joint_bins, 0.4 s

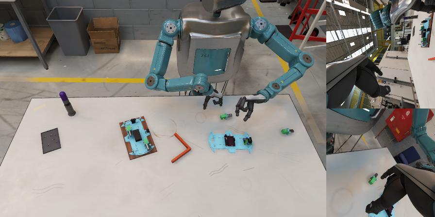R joints 48 22 -53 115 64 -84 -36, 372 -5 130, 15 -1 -99, -24 97 -5, 58, tips 15 -3 124, 15 96 126, 6 43 74. L joints 62 52 -69 110 -10 1 35, 559 79 273, 78 -43 -45, 10 80 -59, 23, tips 16 -21 124, 15 -73 125, 7 -44 74. Torso joints 295. Base. Camera 1229 -296 1148, -64 0 -77, 2 100 -1

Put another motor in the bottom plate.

126 83 113 75 116 138 130 153 128 128 128 128 128 128 128 128 128 119 138 146 135 147 86 145 60 128 128 128 128 128 128 128 128 128 128 128 128 128
